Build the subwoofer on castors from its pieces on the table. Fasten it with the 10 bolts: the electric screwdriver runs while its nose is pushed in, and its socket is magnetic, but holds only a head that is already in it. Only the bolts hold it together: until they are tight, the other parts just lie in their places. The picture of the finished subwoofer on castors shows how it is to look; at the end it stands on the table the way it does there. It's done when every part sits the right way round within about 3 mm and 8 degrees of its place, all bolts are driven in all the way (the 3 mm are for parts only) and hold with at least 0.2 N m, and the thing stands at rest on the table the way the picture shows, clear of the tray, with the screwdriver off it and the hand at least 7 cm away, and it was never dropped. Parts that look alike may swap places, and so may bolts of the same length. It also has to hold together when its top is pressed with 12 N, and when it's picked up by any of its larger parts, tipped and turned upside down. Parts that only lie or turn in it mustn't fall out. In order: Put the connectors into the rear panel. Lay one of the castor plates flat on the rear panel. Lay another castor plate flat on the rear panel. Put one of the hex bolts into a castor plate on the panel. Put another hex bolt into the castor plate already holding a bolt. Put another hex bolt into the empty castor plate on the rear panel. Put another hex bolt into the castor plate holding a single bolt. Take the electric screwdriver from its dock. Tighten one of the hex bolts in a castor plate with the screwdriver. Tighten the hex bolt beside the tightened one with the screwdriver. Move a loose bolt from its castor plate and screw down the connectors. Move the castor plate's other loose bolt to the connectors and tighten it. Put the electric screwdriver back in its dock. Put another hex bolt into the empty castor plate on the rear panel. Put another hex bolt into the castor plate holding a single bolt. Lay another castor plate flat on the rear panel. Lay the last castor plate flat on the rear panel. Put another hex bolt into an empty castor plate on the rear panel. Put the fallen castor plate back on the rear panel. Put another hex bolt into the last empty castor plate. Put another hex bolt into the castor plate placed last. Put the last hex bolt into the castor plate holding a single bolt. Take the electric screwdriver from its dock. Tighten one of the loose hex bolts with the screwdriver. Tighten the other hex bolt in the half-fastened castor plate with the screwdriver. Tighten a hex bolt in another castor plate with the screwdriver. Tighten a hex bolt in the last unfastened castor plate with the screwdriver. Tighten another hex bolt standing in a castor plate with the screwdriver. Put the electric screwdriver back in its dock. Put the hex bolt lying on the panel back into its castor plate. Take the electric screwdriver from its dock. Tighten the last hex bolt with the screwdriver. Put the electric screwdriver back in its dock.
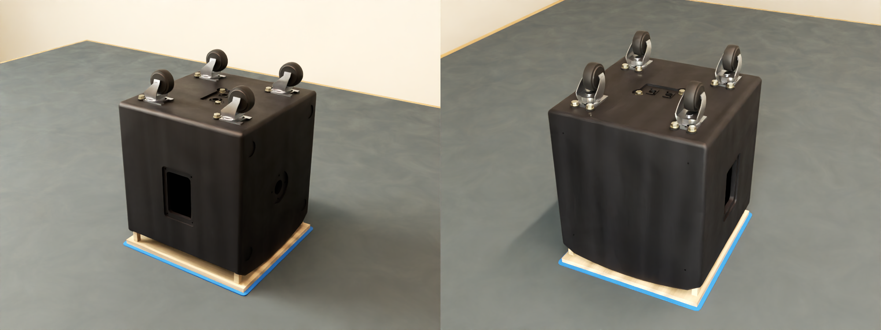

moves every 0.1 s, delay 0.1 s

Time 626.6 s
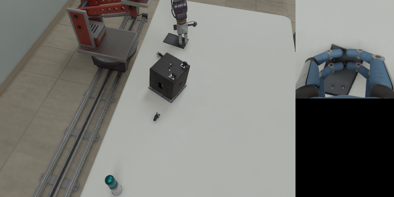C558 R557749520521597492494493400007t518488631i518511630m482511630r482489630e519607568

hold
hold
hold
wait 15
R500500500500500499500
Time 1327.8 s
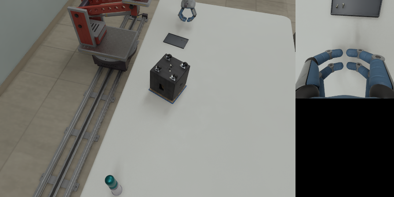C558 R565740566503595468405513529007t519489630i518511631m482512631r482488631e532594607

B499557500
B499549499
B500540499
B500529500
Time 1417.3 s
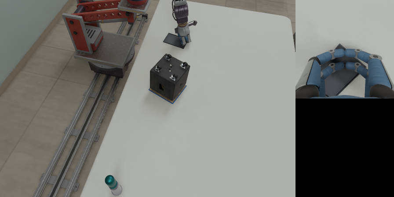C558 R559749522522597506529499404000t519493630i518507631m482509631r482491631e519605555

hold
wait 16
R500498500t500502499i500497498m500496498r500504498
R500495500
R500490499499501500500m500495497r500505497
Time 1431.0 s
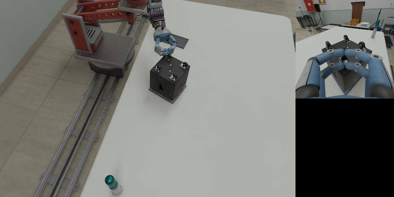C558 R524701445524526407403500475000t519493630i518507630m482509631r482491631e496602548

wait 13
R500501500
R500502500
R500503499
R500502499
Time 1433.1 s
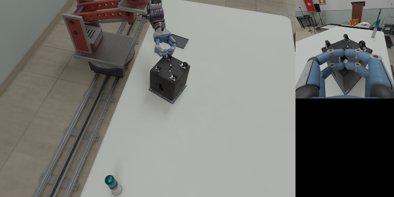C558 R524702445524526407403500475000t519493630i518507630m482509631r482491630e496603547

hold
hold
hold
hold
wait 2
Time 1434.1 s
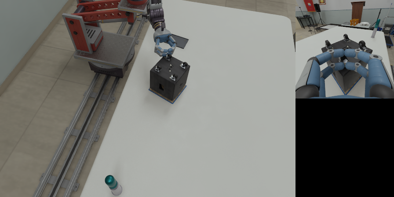C558 R524702445524526407403500475000t519493630i518507630m482509631r482491630e496603547

hold
hold
hold
hold
hold
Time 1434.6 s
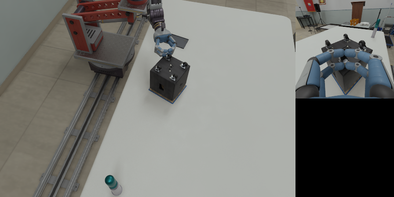C558 R524702445524526407403500475000t519493630i518507630m482509631r482491630e496603547

hold
hold
hold
hold
hold
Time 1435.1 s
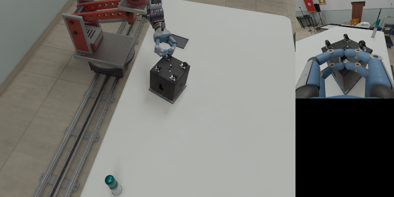C558 R524702445524526407403500475000t519493630i518507630m482509631r482491630e496603547

hold
hold
hold
R500501500
hold
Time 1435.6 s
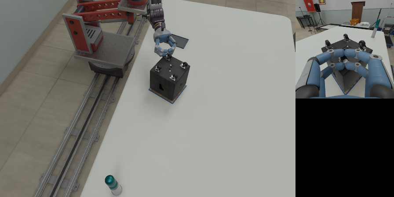C558 R524702445524526407403500475000t519493630i518507630m482509631r482491630e496603547

hold
R500501501
hold
hold
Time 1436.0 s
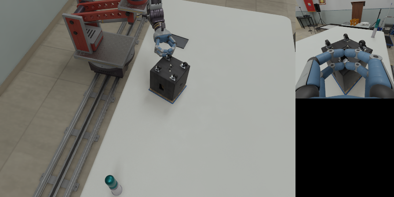C558 R524702445524526407403500475000t519493630i518507630m482509631r482491630e496603547

Rt499499500i500501500m500499499r500501499
Rt499497501i500503501m500501500r500499500
Rt500496501i500504501m500502500r500498500
hold
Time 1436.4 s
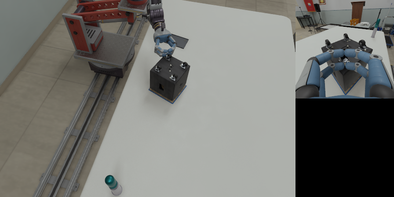C558 R524702445524526407403500475000t518492630i518508630m482509630r482491630e496603547

Rm500502500
hold
hold
hold
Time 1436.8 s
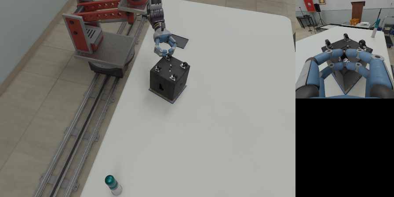C558 R524702445524526407403500475006t519489631i518511631m482511630r482490630e496603547

hold
hold
hold
hold
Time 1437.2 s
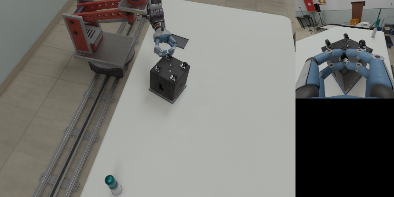C558 R524702445524526407403500475006t519489631i518511631m482511630r482489630e496603547

hold
hold
hold
hold
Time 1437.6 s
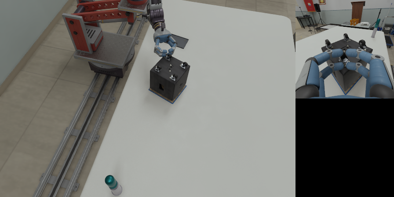C558 R524702445524526407403500475006t519489631i518511631m482511630r482489630e496603547

hold
hold
hold
hold
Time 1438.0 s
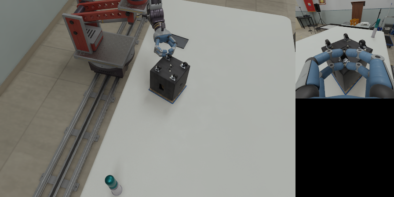C558 R524702445524526407403500475006t519489631i518511631m482511630r482489630e496603547

hold
hold
hold
hold
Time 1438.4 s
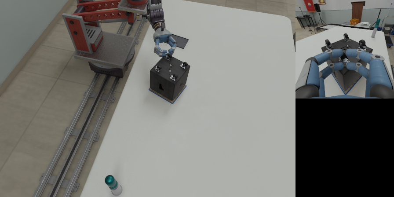C558 R524702445524526407403500475006t519489631i518511631m482511630r482489630e496603547

hold
hold
hold
hold
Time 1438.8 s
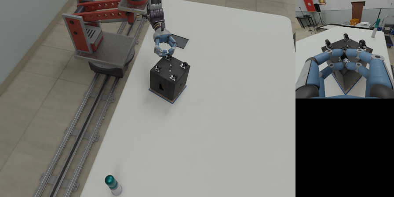C558 R524702445524526407403500475006t519489631i518511631m482511630r482489630e496603547

hold
hold
hold
hold
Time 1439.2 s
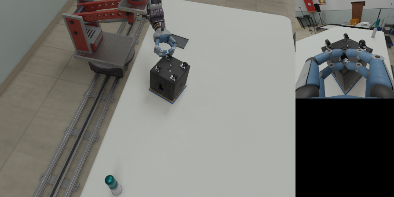C558 R524702445524526407403500475006t519489631i518511631m482511630r482489630e496603547

hold
hold
hold
hold
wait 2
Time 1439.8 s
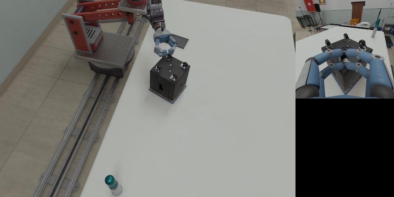C558 R524702445524526407403500475006t519489631i518511631m482511630r482489630e496603547

hold
hold
hold
hold
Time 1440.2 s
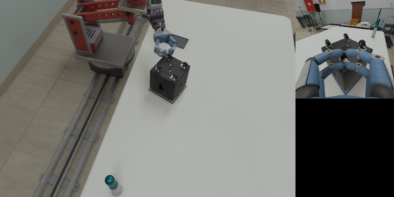C558 R524702445524526407403500475006t519489631i518511631m482511630r482489630e496603547

hold
hold
hold
hold
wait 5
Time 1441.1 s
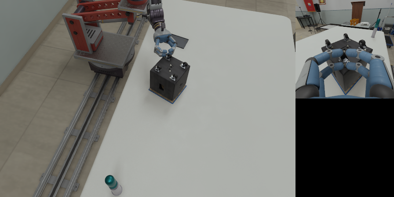C558 R524702445524526407403500475006t519489631i518511631m482511630r482489630e496603547

hold
hold
hold
hold
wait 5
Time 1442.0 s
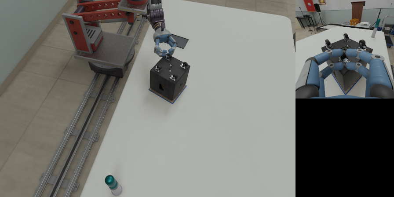C558 R524702445524526407403500475006t519489631i518511631m482511630r482489630e496603547

hold
hold
hold
R500498500
R500494500
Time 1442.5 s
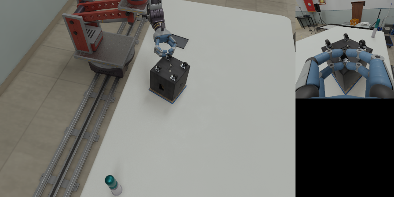C558 R524702445524526407403500475006t519489631i518511631m482511630r482489630e496603547

R501491502501500501500
R503491505501499504500
R507495510503497509500i500501500r500499500
R512500517506495515500
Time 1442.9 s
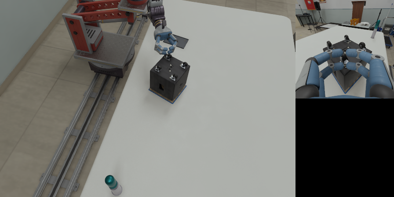C558 R525699447524528407404496474006t519489631i518511631m482511630r482489630e496600550

R516507524508492520500
R520515529508489523500
R521519532509487525500
R521520534510484526500
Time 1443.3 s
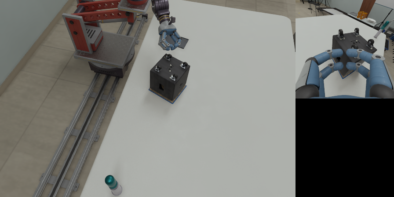C558 R532704457525544414413472460007t519489631i518512631m482511630r482489630e498596557

R520521536511482525500
R521522537511480524500
R521521537511479523500
R519520536510479521500
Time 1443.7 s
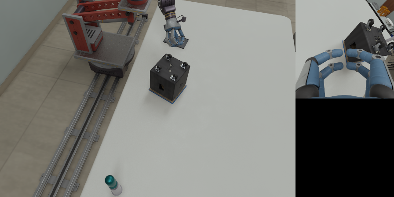C558 R540713473525565428441452435007t519489631i518512631m482511630r482489630e501593563

R518519536510478519500
R518520538511476518500
R518519537510475517500
R515519535509475515500
